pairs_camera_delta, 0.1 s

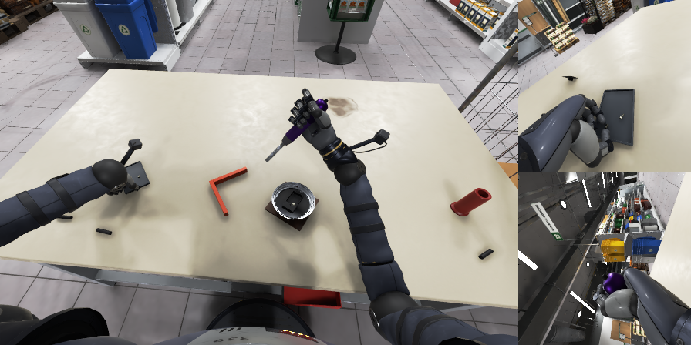R 84 -166 486, -72 -40 -57, -10 -75 65, 0, tips 35 60 105, 20 35 72, 5 35 71, -9 32 64, -22 31 61. L -417 46 715, 12 44 89, 92 30 -27, 3, tips 18 -34 106, 18 -60 108, 7 -43 74, -10 -41 66, -22 -39 60. Base. Camera 1359, 0 -60 -80

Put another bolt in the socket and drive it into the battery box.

R: position x=+0 y=+0 z=-1 rotation rx=+0.0 ry=+0.1 rz=-0.1 thumb thumb_x=-1 thumb_y=+12 thumb_z=-8 index index_x=+1 index_y=+9 index_z=-18 middle middle_x=+0 middle_y=+7 middle_z=-18 ring ring_x=+0 ring_y=+11 ring_z=-11 little little_x=-1 little_y=+11 little_z=-11 | L: position x=+0 y=+2 z=+2 rotation rx=+0.0 ry=+0.2 rz=+0.2 grip=+1 thumb thumb_x=+0 thumb_y=+0 thumb_z=+0 middle middle_x=+0 middle_y=+0 middle_z=-1 ring ring_x=+0 ring_y=+0 ring_z=-1 little little_x=+0 little_y=+0 little_z=+0 | base forward=+0 left=+0 turn_left=+0.0
